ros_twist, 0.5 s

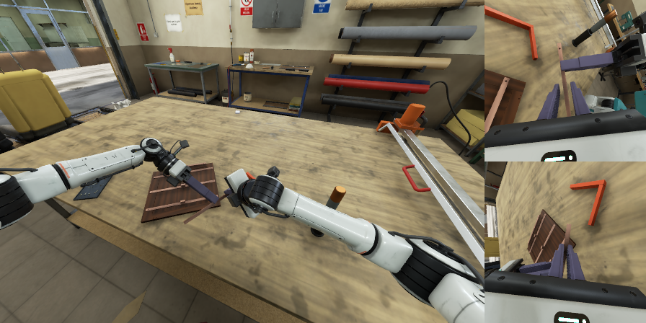R 517 137 892, 51 48 -71, -41 -59 -69, 8. L 484 186 890, -12 -78 -61, -50 -48 71, 27. Base. Camera 154 17 1340, 77 15 -62, 20 -98 0

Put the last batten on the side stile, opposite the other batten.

right_twist: {linear: {x: 0.000, y: 0.000, z: 0.000}, angular: {x: 0.00, y: 0.00, z: 0.00}}
right_gripper: {position: 0.000}
left_twist: {linear: {x: -0.001, y: 0.000, z: -0.001}, angular: {x: 0.00, y: 0.00, z: 0.00}}
left_gripper: {position: 0.000}
cmd_vel: {linear: {x: 0.000, y: 0.000}, angular: {z: 0.000}}
